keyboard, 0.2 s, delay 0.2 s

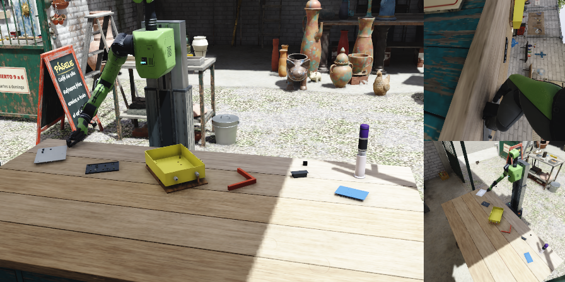R -757 809 2100, -69 55 -47, 55 -2 -83, 23, tips 15 20 124, 15 73 126, 6 43 74, -10 40 66. Base. Camera 1590, -1 37 93, 100 3 0

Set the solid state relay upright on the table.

> x1 thumb 0 2 0 index 0 -2 0
